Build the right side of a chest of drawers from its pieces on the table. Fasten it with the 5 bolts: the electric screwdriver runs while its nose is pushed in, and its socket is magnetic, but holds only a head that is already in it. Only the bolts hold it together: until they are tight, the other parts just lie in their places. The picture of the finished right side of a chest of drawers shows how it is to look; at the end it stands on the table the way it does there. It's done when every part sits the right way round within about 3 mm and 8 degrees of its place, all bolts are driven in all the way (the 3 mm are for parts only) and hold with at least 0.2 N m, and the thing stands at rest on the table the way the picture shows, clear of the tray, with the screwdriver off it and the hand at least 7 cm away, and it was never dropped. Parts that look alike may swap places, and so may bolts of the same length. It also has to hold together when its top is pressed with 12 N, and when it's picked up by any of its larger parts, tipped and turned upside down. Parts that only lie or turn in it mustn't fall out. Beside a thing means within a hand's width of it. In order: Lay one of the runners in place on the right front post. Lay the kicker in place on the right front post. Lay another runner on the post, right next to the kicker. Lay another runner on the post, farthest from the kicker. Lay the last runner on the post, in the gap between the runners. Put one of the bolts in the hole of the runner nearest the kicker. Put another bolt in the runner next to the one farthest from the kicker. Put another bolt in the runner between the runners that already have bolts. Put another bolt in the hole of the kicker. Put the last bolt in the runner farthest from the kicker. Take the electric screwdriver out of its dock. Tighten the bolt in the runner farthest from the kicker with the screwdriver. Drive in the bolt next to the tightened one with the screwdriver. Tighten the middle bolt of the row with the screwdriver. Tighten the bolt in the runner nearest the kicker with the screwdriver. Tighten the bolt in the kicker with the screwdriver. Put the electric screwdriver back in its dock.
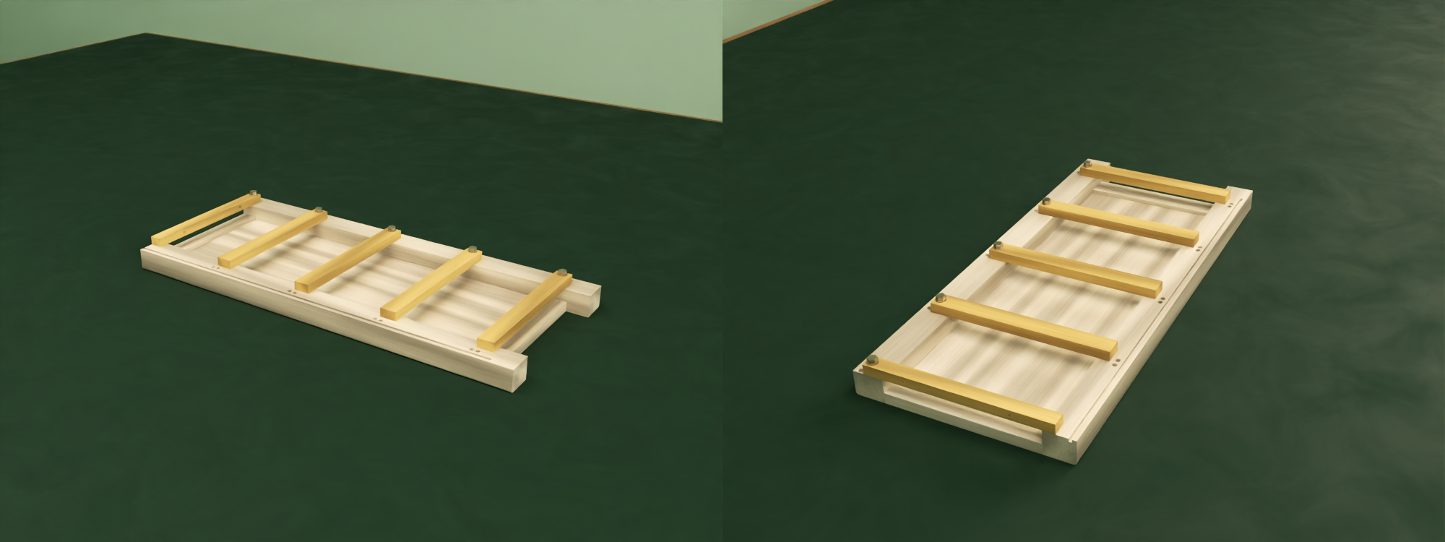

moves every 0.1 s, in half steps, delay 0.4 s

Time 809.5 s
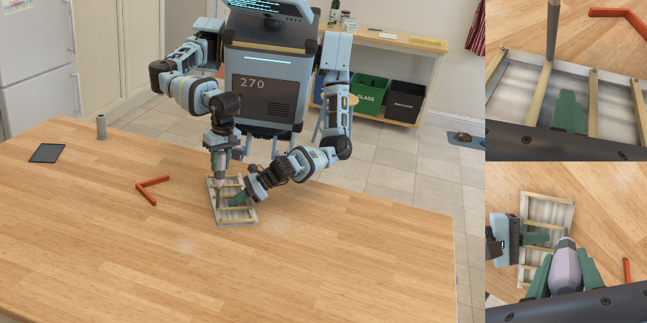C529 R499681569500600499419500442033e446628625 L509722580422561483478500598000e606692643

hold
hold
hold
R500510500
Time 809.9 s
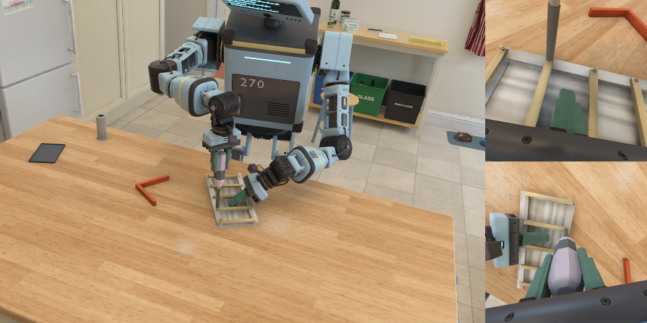C529 R499681569500600499419500442033e446629625 L509722580422561483478500598000e606692643

hold
hold
hold
hold
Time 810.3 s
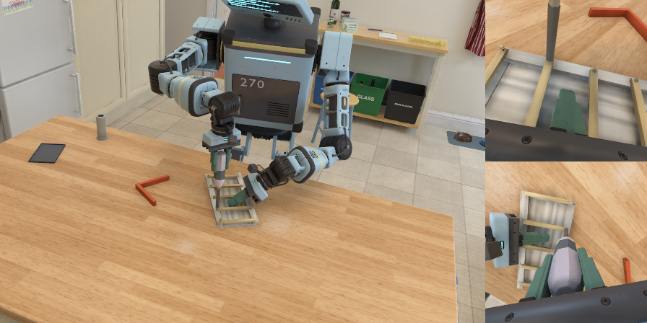C529 R499681569500600499419500442033e446629625 L509722580422561483478500598000e606692643

hold
R501510498
hold
hold
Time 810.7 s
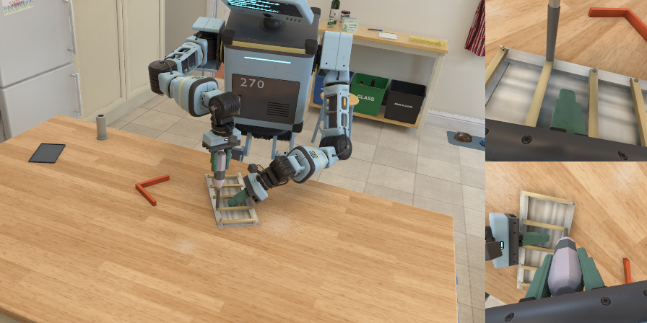C529 R499682569500600499419500442033e446629625 L509722580422561483478500598000e606692643

hold
R498510499
hold
hold
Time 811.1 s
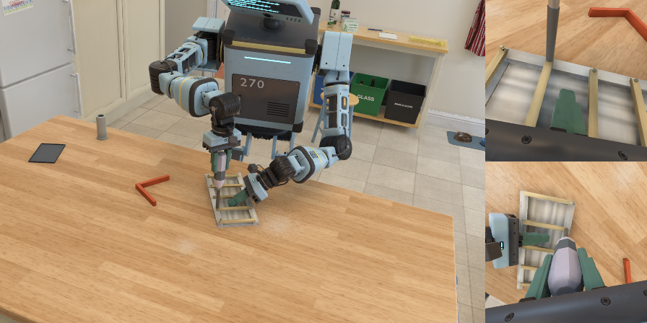C529 R499682569500600500419500442033e447629625 L509722580422561483478500598000e606692643

hold
R500510500
hold
hold
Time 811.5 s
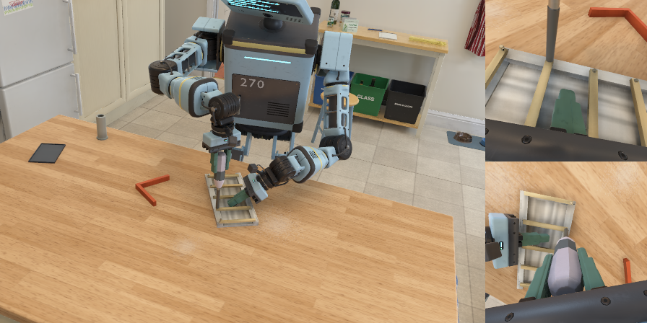C529 R499682569500600500419500442033e446629625 L509722580422561483478500598000e606692643

hold
R498510499
hold
hold
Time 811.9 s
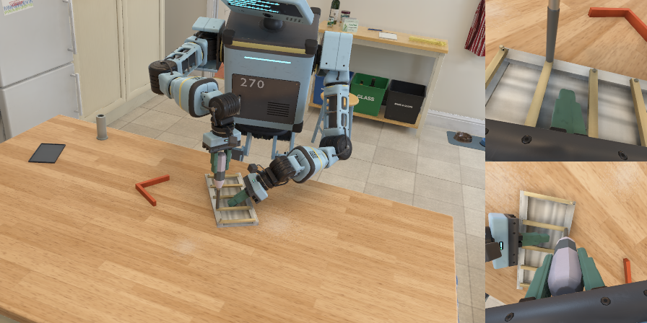C529 R499682569500600499419500442033e446629625 L509722580422561483478500598000e606692643

hold
hold
hold
hold
